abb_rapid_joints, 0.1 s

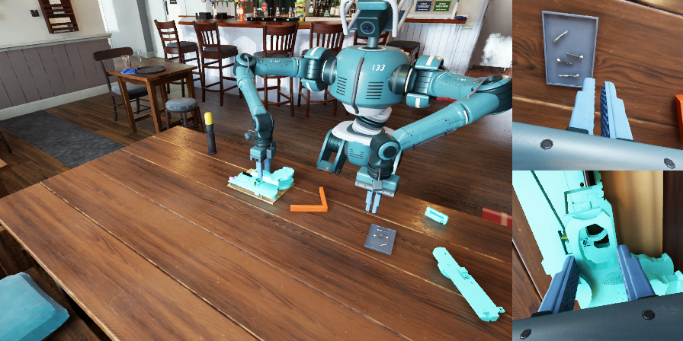R joints 101 42 -126 101 -87 60 144, 453 -217 836, 0 0 -100, -100 -4 0, 41. L joints 103 39 -123 94 -81 65 -129, 487 214 869, -1 1 -100, 1 -100 -1, 8. Torso joints 381. Base. Camera 1279 373 1443, -69 -52 -51, -59 80 -3
T_ROB_R: MoveAbsJ [101.0,41.6,-125.9,101.0,-86.7,60.4,143.9], vmax, fine, tool0;
T_ROB_R: g_MoveTo 40.7;
T_ROB_L: MoveAbsJ [102.9,38.8,-122.8,94.0,-80.8,65.5,-129.4], vmax, fine, tool0;
T_ROB_L: g_MoveTo 8.5;
Set_torso [380.6];
Set_base [0.0,0.0,0.0];

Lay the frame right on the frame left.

T_ROB_R: MoveAbsJ [100.1,42.4,-126.7,101.8,-88.2,59.2,145.9], vmax, fine, tool0;
T_ROB_R: g_MoveTo 30.7;
T_ROB_L: g_MoveTo 9.3;
Set_base [0.0,-0.1,0.0];
